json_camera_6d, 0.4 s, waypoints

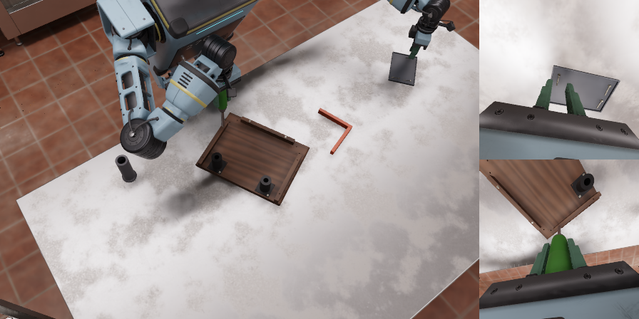R -54 -184 1255, 0 48 88, -81 51 -28, 33. L 662 -410 1558, -1 49 87, -28 84 -47, 26. Base. Camera 1961, 1 -48 -88
{"right": {"position": [-0.054, -0.184, 1.255], "rotation": [0.582, 0.712, -0.392, -0.813, 0.510, -0.282], "gripper": 0.033}, "left": {"position": [0.662, -0.410, 1.558], "rotation": [0.959, 0.252, -0.132, -0.284, 0.837, -0.467], "gripper": 0.026}, "base": [0.000, 0.000, 0.000]}

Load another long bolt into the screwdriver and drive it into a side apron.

{"right": {"position": [-0.055, -0.182, 1.258], "rotation": [0.578, 0.714, -0.395, -0.816, 0.500, -0.290], "gripper": 0.000}, "left": {"position": [0.662, -0.410, 1.558], "rotation": [0.959, 0.252, -0.132, -0.284, 0.838, -0.466], "gripper": 0.026}, "base": [0.000, 0.000, 0.000]}
